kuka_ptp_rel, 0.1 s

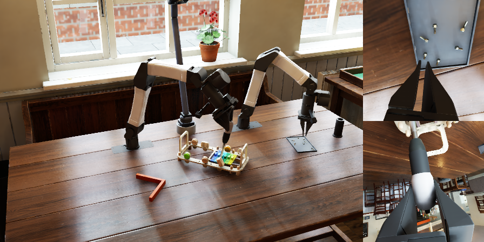R joints 46 15 78 43 90 0, 390 40 203, 49 50 -72, -72 70 0, 34. L joints -51 12 112 57 90 98, 293 514 33, 0 -1 -100, -52 -86 1, 10. Camera 1708 -642 952, -84 30 -44, 34 94 -1

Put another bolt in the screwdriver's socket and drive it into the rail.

R: GRIP(24.0)
L: PTP_REL {A1 -0.15, A2 0.00, A3 0.15, A4 -0.04, A5 0.00, A6 0.00}
L: GRIP(1.4)
